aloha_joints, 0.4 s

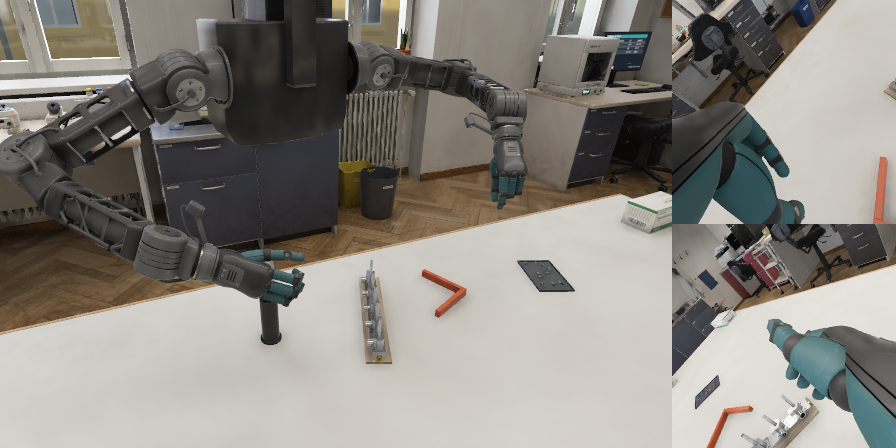R joints -17 67 -8 119 124 -39 6, 383 -194 240, -30 88 -37, 95 25 -15, 0, tips 64 95 80, 23 80 105, 5 84 111, -13 78 106. L joints -18 80 12 126 80 -53 -2, 441 329 274, 0 0 -100, -82 57 0, 15, tips 15 -26 124, 15 -68 125, 6 -43 74, -10 -41 66. Torso joints 416. Base. Camera 997 -493 685, -74 49 -46, 55 84 1
[-0.314, 1.404, 0.203, 2.194, 1.396, -0.924, -0.033, 0.15, 0.015, -0.026, 0.124, 0.015, -0.068, 0.125, 0.006, -0.043, 0.074, -0.010, -0.041, 0.066, -0.304, 1.167, -0.134, 2.071, 2.164, -0.684, 0.098, 0.00, 0.064, 0.095, 0.080, 0.023, 0.080, 0.105, 0.005, 0.084, 0.111, -0.013, 0.078, 0.106, 0.416, 0.000, 0.000, 0.000]

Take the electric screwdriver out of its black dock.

[-0.313, 1.406, 0.198, 2.193, 1.395, -0.920, -0.033, 0.15, 0.015, -0.025, 0.124, 0.015, -0.067, 0.125, 0.006, -0.044, 0.074, -0.010, -0.041, 0.066, -0.318, 1.184, -0.162, 2.043, 2.457, -0.843, -0.115, 0.00, 0.064, 0.095, 0.080, 0.023, 0.080, 0.105, 0.005, 0.084, 0.111, -0.013, 0.078, 0.106, 0.417, 0.000, 0.000, 0.000]
